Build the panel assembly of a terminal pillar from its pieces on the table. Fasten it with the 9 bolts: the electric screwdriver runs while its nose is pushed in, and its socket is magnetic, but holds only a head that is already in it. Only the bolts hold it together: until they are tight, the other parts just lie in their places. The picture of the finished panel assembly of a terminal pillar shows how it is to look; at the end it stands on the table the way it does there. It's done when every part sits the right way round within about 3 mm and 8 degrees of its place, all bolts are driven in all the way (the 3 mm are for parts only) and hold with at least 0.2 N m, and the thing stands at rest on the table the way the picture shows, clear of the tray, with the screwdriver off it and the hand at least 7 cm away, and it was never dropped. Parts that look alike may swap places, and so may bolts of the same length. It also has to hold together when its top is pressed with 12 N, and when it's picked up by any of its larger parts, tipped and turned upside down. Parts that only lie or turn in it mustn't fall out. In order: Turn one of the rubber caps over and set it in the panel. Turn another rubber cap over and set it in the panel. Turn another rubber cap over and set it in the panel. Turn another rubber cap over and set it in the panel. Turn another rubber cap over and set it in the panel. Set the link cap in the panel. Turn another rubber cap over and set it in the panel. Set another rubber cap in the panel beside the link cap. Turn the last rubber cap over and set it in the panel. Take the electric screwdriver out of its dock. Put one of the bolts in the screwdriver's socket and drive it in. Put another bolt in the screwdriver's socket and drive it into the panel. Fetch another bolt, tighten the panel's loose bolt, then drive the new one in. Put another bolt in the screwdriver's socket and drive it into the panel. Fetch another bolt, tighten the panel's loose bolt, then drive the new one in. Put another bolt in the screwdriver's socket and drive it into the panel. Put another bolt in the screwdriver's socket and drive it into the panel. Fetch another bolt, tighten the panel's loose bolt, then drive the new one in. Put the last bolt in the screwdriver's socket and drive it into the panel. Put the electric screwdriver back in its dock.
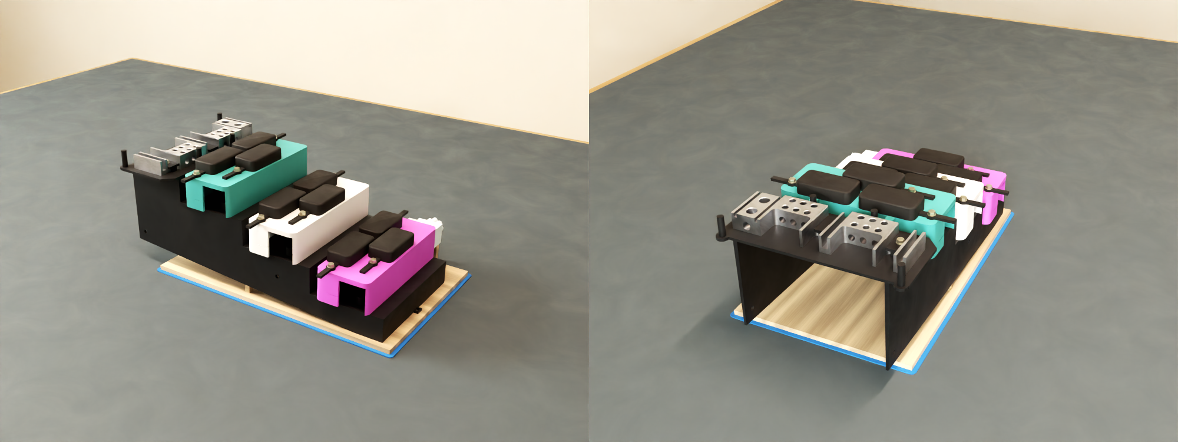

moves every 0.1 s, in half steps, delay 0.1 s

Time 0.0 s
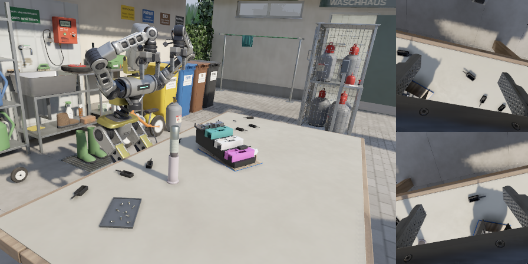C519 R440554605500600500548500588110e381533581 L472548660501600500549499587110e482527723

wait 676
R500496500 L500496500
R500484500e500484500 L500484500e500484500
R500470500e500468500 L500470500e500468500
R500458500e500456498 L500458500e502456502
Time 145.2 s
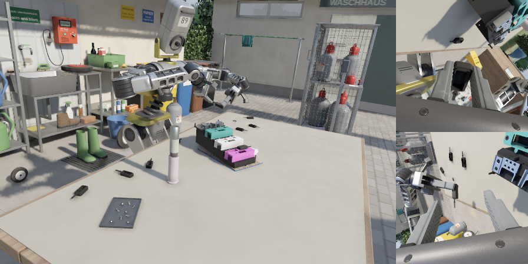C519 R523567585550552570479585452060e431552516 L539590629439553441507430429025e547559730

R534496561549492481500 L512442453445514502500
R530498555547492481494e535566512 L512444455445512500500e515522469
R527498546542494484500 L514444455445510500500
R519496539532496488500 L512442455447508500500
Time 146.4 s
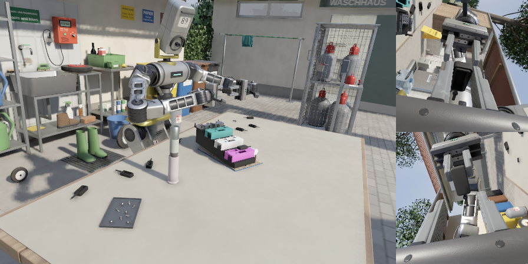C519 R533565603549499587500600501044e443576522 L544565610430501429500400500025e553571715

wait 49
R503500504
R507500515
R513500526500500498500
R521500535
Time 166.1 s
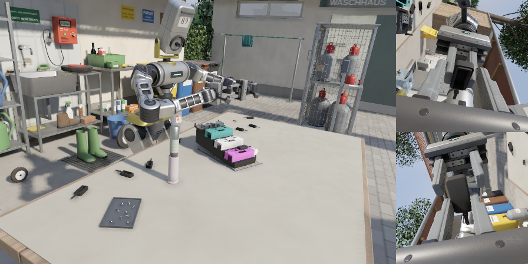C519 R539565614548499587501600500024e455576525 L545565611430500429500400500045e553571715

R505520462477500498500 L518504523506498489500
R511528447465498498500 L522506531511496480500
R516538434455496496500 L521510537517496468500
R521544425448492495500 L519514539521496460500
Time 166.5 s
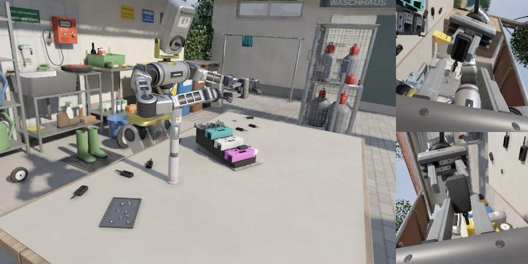C519 R541570604548516586504598480024e453571522 L549567617432513428488401493045e552568718

R522546421444490496500 L515514540524496453500
R520544419442488496500 L514514542526496451500
R518544419443486498500 L516514542526496451500
R516546420445482500500 L516514542527496450500
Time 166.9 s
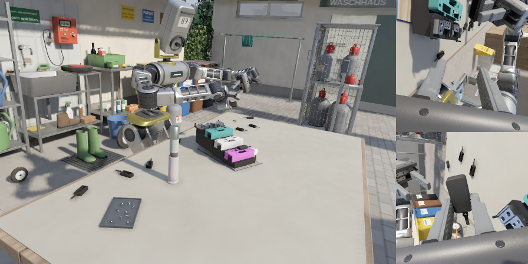C519 R546580587542549576511581442024e454561521 L553570626446548431455414475045e550559725

R516546422445480500500 L516514542527498448500
R518544421445478502500 L516510542527498448500
R519542417448476503500 L518506543527498450500
R519540415448474505500 L518506543530498452500
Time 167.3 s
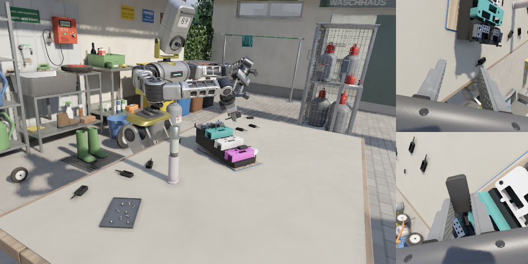C519 R550590569531577556522552417024e461555522 L556572635472578444428445458045e548552730

R521538417448472507500 L518506543530500452500
R521536417451470511500 L518504541528500454500
R519538417452468513500 L517502538523500461500
R518540419454468515500 L514502530519500468500e495484505
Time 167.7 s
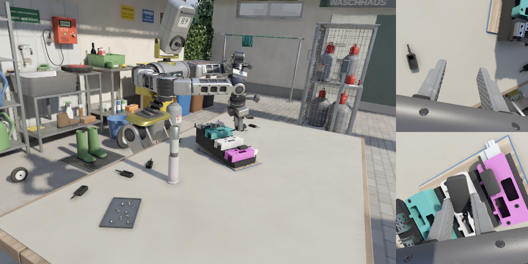C519 R554598550515595529540521411024e472550528 L560573645504593462415483450045e547548731

R513542428460472515500 L510502523514500479500
R510542445468478512500 L508500513508500488500
R508540464477482508500 L503502506503500495500
R505536481487488506500
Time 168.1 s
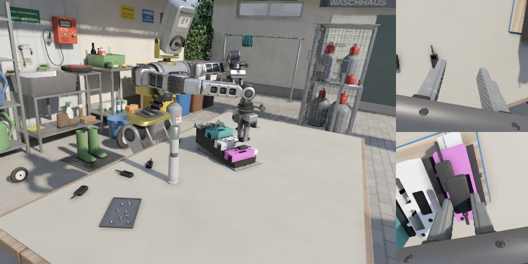C519 R557607536502600504556502417024e483549536 L563573649517594471414500449045e546546732

R501528496494496503500 L500500500
R501520504
hold
R500502502500500500500
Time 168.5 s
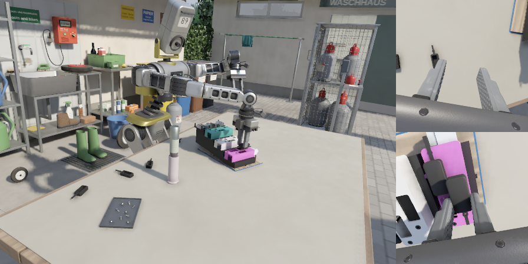C519 R557612535500600499559500419024e485551538 L563573649517594471414500449045e546546732

hold
R500500500
hold
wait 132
R498506498503500506500
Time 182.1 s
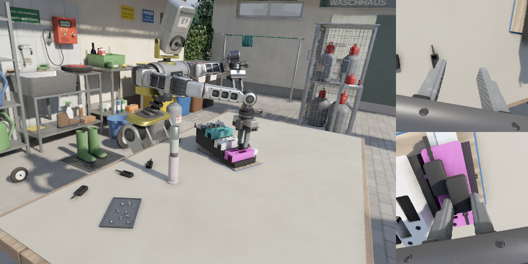C519 R557612535500600499559500419024e485551539 L563573649517594471414500449045e546546732

R493512495504500509500
R493516495506500513500
R493518493507500515500
R493516497506498513500
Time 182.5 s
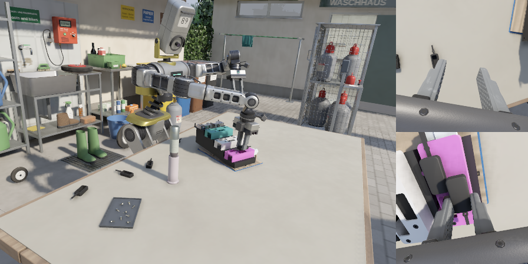C519 R556615534492600503558508419024e488553542 L563573649517594471414500449045e546546732

R496512499503498508500
R498508500501500504500
R500508502
R505504505
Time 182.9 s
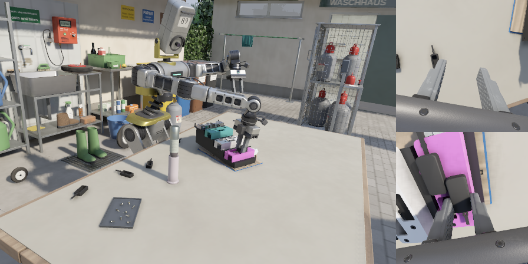C519 R555618534486599506558513420024e492555547 L563573649517594471414500449045e546546732

R507500505
R507502507
R509502506500500498500
R509504506503500495500
